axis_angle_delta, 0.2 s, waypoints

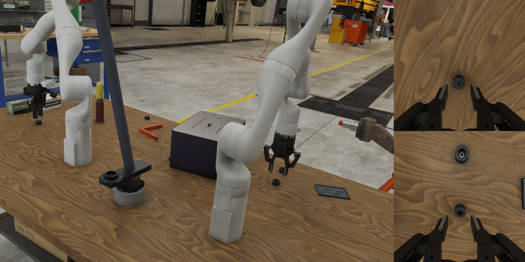R 446 -322 66, 0 0 -100, 21 -98 0, 43. L 169 769 58, -1 0 -100, -86 -51 0, 42. Camera -730 -706 627, 79 51 -35, 57 -82 10

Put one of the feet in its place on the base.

right position: 0.0 -0.2 -1.0; rotation: -0.81 -0.58 -0.07 0.2
left position: 0.0 0.0 0.0
